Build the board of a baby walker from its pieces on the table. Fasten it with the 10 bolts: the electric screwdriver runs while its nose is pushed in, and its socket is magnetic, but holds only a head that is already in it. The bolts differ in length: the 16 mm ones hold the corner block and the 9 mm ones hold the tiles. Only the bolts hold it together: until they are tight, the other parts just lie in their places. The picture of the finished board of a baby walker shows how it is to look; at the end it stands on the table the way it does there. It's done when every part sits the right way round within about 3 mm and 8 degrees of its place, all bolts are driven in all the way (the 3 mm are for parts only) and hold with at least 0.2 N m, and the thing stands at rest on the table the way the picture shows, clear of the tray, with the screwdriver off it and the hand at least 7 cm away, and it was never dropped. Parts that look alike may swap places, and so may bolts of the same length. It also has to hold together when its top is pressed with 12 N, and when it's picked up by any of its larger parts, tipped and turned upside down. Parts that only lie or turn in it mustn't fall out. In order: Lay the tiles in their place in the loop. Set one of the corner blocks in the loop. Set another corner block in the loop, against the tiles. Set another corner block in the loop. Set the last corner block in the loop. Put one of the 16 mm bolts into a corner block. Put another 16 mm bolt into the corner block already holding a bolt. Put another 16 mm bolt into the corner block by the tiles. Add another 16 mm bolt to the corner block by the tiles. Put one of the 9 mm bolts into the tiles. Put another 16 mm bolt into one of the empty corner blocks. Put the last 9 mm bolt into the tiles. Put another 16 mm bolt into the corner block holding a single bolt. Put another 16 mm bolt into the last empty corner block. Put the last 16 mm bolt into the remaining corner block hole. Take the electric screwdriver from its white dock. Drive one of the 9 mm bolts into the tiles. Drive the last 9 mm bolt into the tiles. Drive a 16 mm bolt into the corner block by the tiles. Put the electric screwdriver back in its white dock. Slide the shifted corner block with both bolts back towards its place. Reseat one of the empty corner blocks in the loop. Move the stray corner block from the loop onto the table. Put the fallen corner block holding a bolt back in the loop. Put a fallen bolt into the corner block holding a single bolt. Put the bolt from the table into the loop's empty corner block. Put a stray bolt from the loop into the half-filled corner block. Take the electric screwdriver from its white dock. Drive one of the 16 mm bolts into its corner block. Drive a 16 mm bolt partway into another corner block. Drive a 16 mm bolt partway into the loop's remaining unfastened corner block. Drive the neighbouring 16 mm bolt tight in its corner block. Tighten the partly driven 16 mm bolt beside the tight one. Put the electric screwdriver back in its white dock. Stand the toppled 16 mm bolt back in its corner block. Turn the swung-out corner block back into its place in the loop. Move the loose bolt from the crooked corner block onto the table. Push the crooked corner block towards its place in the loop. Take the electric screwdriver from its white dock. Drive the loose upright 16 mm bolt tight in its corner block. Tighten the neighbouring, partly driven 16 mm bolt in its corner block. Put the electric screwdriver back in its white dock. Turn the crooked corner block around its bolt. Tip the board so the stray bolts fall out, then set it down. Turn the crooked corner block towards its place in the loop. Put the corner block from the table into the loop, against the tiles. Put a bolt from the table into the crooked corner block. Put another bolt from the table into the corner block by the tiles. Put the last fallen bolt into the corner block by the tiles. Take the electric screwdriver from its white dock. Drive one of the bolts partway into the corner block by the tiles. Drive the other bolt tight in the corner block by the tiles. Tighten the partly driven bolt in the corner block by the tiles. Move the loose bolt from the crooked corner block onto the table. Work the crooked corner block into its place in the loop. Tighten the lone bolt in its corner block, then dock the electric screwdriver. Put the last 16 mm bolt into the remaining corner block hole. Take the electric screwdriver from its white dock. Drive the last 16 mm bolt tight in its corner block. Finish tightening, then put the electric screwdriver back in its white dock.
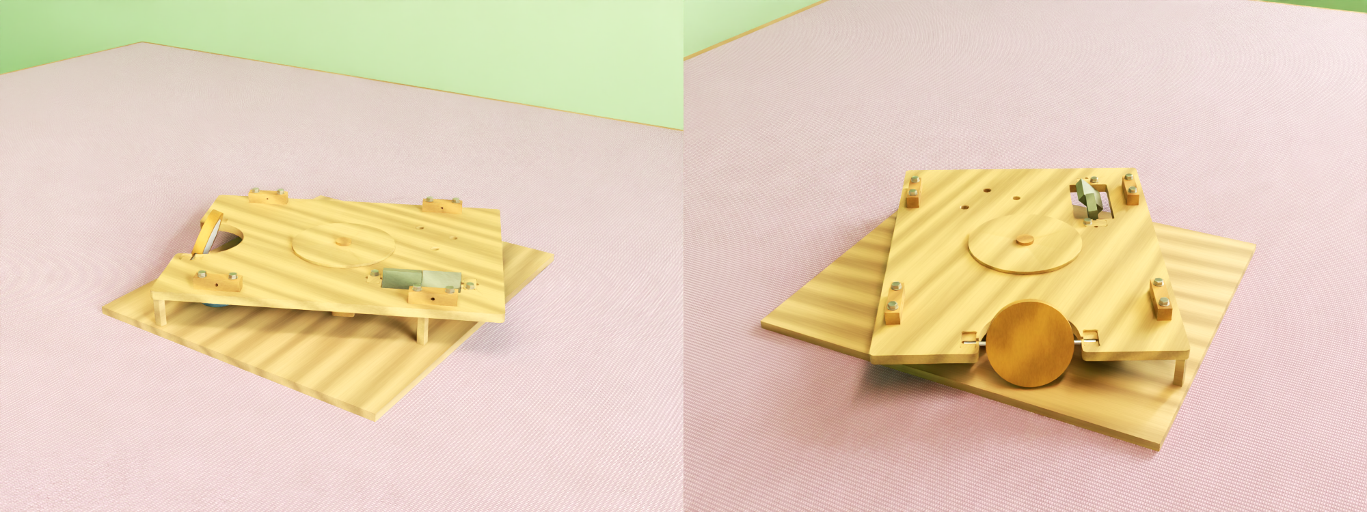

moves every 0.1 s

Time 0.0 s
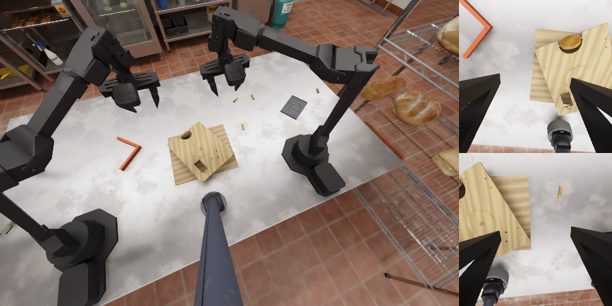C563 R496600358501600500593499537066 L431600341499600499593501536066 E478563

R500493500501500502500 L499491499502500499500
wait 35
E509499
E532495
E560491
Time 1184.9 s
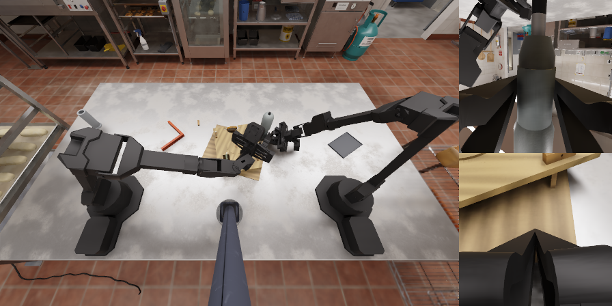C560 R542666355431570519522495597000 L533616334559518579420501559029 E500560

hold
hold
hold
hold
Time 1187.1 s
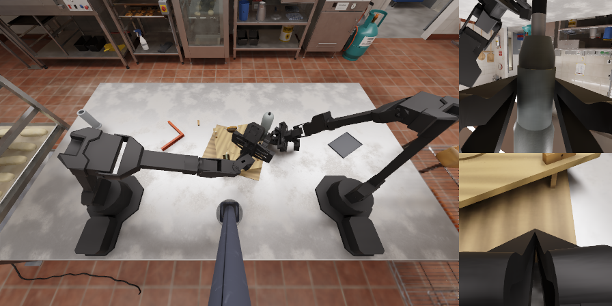C560 R542666355431570519522495597000 L533617334559518579420501559029 E500560

hold
hold
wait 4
L501482501501500497500
L501473506498500495500
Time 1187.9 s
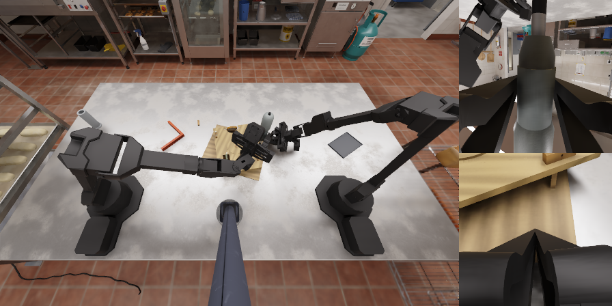C560 R542666355431570519522495597000 L533617334559518579420501559029 E500560

L501465510495501493500
L502463513493501492500
L501463514493500491500
L500461511495500492500
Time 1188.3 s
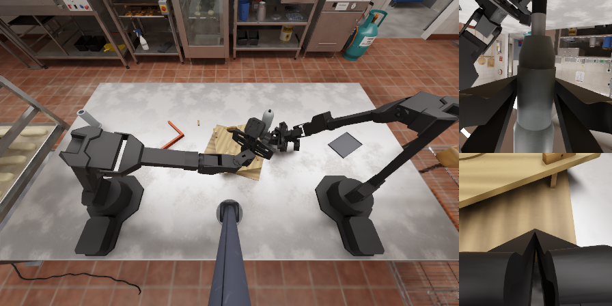C560 R542666355431570519522495597000 L533617336559524577420505560029 E500560

L500465506497500493500
L501478502499501496500
L501487501500501497500
L501489501
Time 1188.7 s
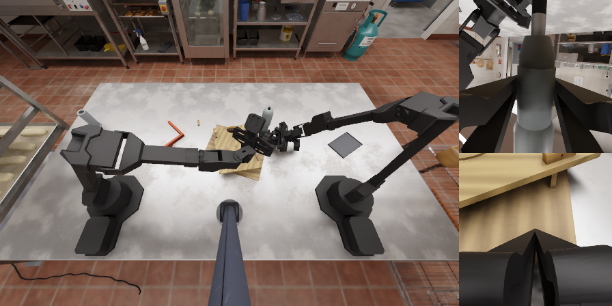C560 R542666355431570519522495597000 L534618338559527576420507559029 E500560

L501490501501500497500
L500491501
L500491501
L500491501
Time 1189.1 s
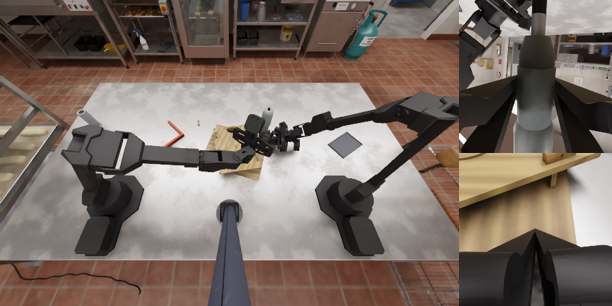C560 R542666355431570519522495597000 L534619338559527576420508559029 E500560

L500491501
hold
hold
hold
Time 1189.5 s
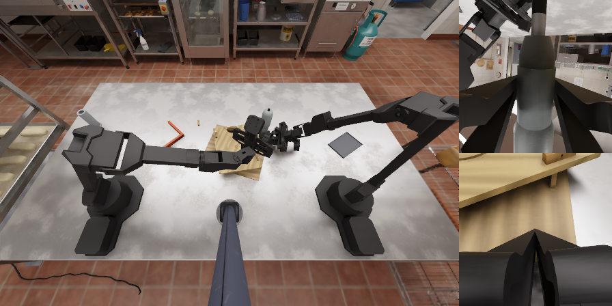C560 R542666355431570519522495597000 L534619338559527576420508559029 E500560

hold
hold
hold
hold
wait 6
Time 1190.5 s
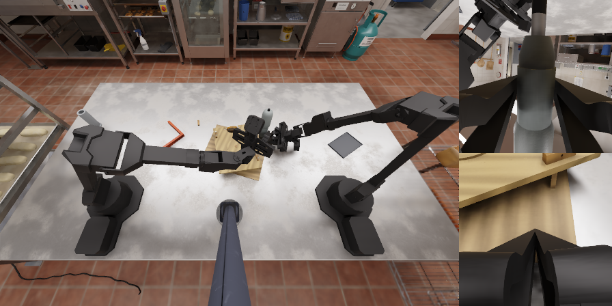C560 R542666355431570519522495597000 L534620338559527576420508559029 E500560

hold
hold
hold
hold
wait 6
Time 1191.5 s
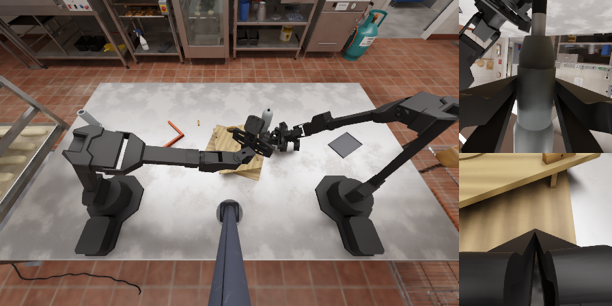C560 R542666355431570519522495597000 L534620338559527576420508559029 E500560

hold
hold
hold
hold
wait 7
